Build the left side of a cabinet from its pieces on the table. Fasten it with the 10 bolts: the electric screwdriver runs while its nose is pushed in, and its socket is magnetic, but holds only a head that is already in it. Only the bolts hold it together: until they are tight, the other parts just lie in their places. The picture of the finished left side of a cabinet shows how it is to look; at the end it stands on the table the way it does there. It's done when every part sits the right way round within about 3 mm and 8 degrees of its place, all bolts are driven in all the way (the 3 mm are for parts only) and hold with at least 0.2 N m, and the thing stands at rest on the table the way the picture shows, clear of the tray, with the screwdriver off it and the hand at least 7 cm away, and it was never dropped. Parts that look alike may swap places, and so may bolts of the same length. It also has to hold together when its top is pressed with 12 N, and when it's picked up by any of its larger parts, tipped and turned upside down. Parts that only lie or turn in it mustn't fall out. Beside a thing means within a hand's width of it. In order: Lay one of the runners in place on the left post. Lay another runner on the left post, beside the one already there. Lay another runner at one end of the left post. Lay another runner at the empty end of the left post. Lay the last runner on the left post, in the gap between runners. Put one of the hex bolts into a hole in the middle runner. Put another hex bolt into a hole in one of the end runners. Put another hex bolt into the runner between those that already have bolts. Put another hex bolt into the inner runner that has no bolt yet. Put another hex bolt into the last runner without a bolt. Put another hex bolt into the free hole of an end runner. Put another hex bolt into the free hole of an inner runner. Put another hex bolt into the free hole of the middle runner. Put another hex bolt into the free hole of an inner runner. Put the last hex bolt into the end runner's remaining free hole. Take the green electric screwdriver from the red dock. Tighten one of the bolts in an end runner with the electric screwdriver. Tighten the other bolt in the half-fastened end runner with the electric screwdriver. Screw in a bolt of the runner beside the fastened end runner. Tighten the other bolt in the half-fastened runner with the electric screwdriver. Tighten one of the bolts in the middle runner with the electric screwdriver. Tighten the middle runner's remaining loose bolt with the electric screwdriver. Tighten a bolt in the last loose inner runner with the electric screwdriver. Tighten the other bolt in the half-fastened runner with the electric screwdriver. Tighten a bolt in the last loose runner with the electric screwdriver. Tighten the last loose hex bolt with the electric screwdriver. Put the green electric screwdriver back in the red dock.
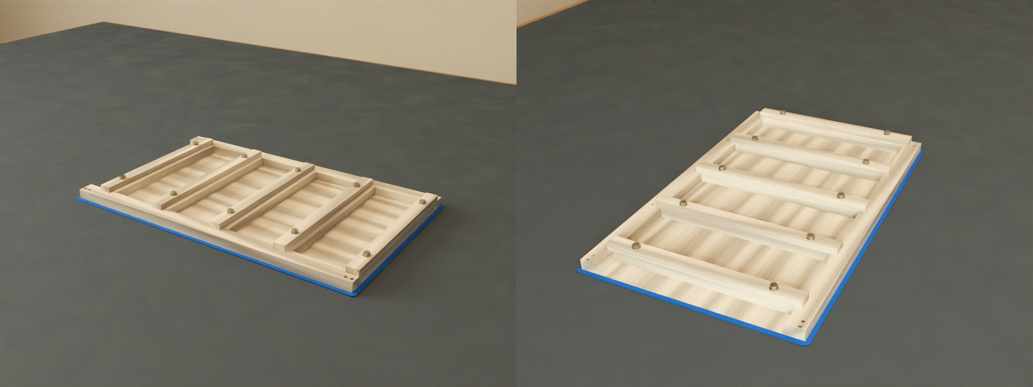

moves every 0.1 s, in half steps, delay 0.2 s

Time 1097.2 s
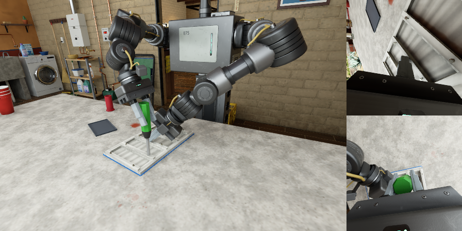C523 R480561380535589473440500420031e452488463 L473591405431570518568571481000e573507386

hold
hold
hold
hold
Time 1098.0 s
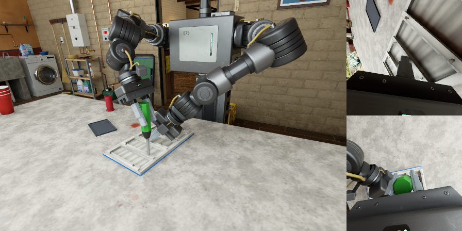C523 R480561380536589473440500420031e452488463 L473591405431570518568571481000e573507386

hold
hold
hold
hold
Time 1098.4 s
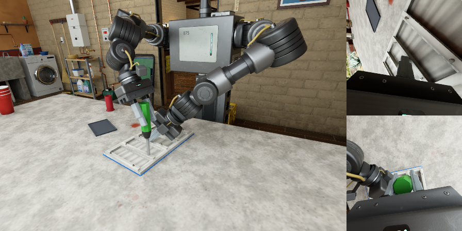C523 R480561380535589473440500420031e452488463 L473591405431570518568571482000e573507386

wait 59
R499508499
R499502499
R499494499
R499484499
R496476501
R493468507
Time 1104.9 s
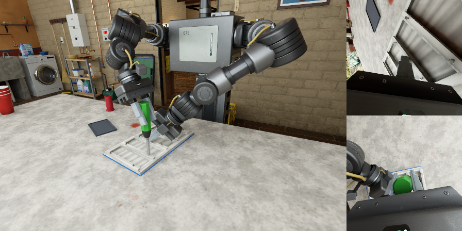C523 R480560380535590473440500420031e452487463 L473591405431570518568571482000e573507386

R480474526e462468521
R462482547
R451490570
R451496589
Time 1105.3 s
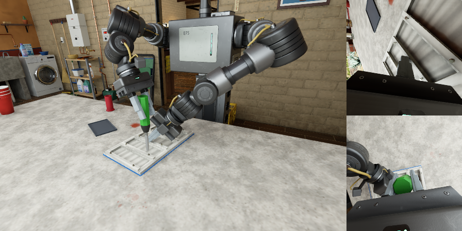C523 R479555382535590473440499420031e449483465 L473591405431570518568571482000e573507386

R460500598501498499500
R468502601e411486573
R479502586
R488500564
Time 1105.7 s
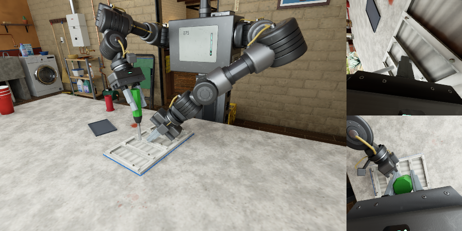C523 R470554398535589472440499420031e429479477 L473591405431570518568571482000e573506386

R493498535
R497500514
hold
hold
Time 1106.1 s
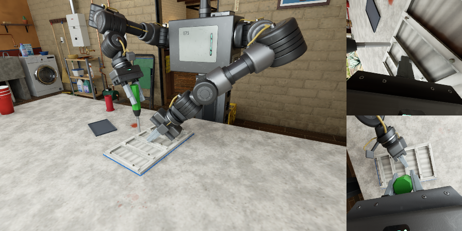C523 R467554412536589473440500420031e419478487 L473591405431570518568571481000e573506386

hold
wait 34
R497502500
R494510500
R493518499
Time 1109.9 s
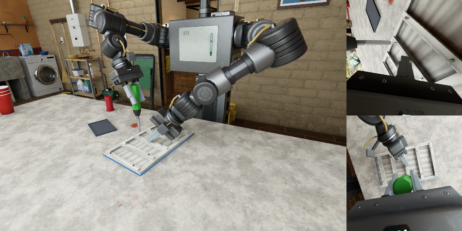C523 R467554412536589473440500420031e418478487 L473591405431570518568571482000e573507386

R494518497
R497512497
R499506499
R500504500
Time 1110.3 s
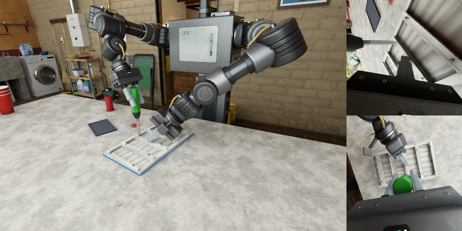C523 R466557412536589473440500420031e418480487 L473591405431570518568571482000e573506386

hold
R501500501
hold
R501498501
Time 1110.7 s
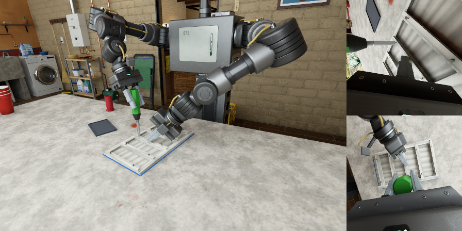C523 R467559412536589473440500420031e418481487 L473591405431570518568571482000e573507386

hold
hold
R500504500
R499508501
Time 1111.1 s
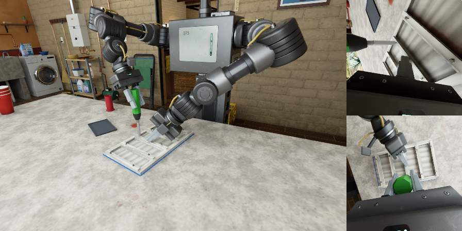C523 R467558412536589473440500420031e418480487 L473591405431570518568571482000e573507386

R499510501
R497512500
hold
hold
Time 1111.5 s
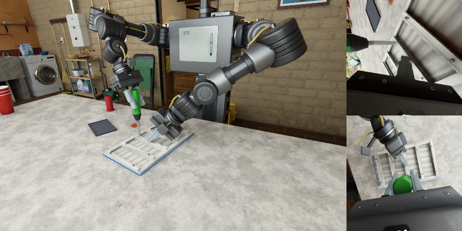C523 R467559412536589473440499420031e418481487 L473591405431570518568571481000e573507386

hold
R499510499
hold
hold
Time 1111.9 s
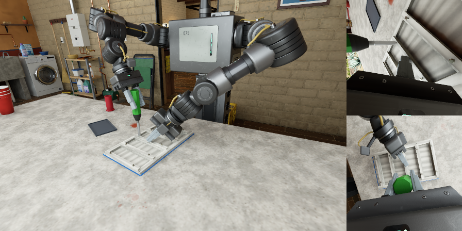C523 R467559412536589473440500420031e418481487 L473591405431570518568571481000e573507386

hold
R497508500
hold
hold
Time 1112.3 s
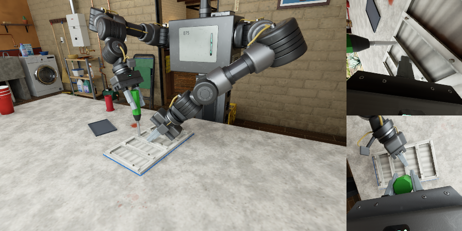C523 R467559412536589473440500420031e418481486 L473591405431570518568571481000e573507386

hold
R499510499
hold
hold
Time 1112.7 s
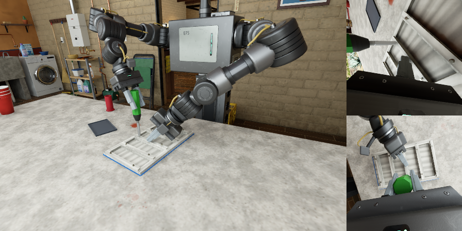C523 R467560412536589473440500420031e418481486 L473591405431570518568571482000e573507386

hold
hold
hold
R500510500
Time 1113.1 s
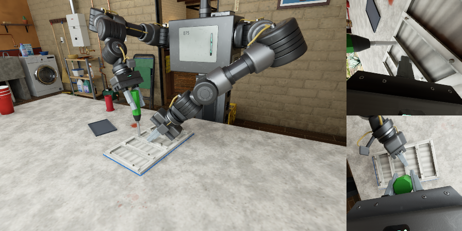C523 R467560412536589473440500420031e418481486 L473591405431570518568571482000e573507386

hold
hold
hold
hold
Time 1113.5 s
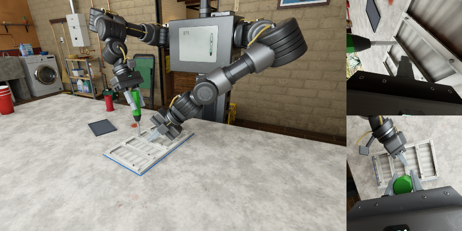C523 R467560412536590473440500420031e418482486 L473591405431570518568571482000e573507386

R497510500
hold
hold
hold
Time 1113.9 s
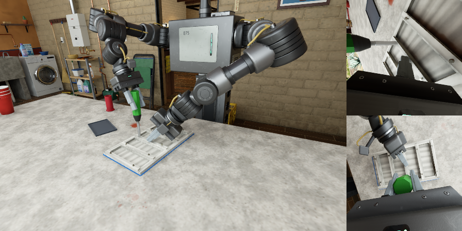C523 R467560412536589473440500420031e418482486 L473591405431570518568571482000e573507386

hold
hold
R497510500
hold
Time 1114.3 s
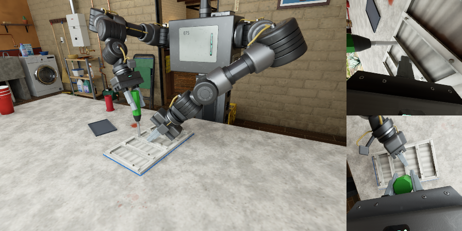C523 R467560412536589473440500420031e418482486 L473591405431570518568571482000e573507386

R500510500
hold
R499510499
hold
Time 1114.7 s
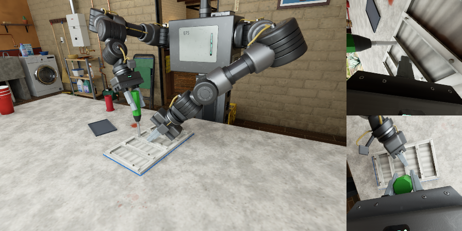C523 R467560412536589473440500420031e418482486 L473591405431570518568571482000e573507386

hold
R500510500
hold
hold
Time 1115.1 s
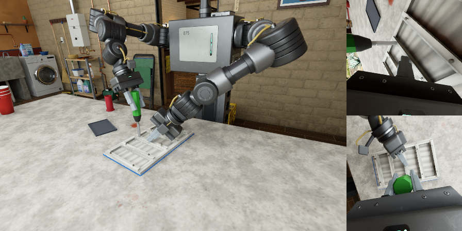C523 R467560412536589473440500420031e418482486 L473591405431570518568571482000e573507386

R497510500
hold
R499510499
hold
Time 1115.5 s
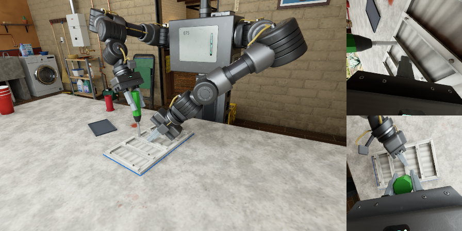C523 R467561412536589473440500420031e418482486 L473591405431570518568571482000e573507386

R499510499
hold
hold
hold
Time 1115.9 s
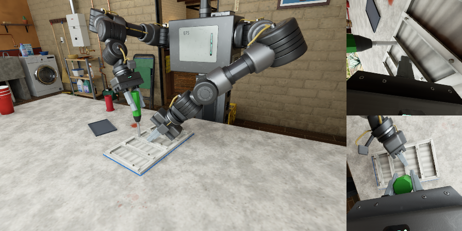C523 R467561412536589473440500420031e418482486 L473591405431570518568571482000e573507386

hold
hold
hold
hold
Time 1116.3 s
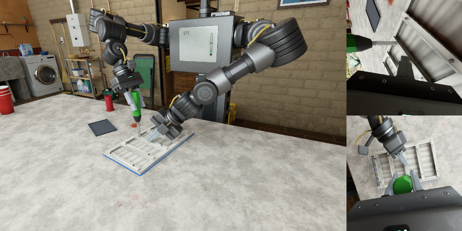C523 R467561412536589473440500420031e418482486 L473591405431570518568571482000e573507386

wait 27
R499508499
R500504500
R500498500
R499488501
R499480499 L497508500
R501470496 L499502501
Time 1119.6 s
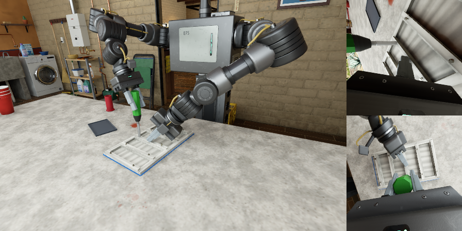C523 R467560412535590473440500420031e418482486 L473591405431570518568571482000e573506386

R508470486e517476491 L501492504
R521478467 L509482514
R536486452 L520474528e516476496
R555492442 L537480548
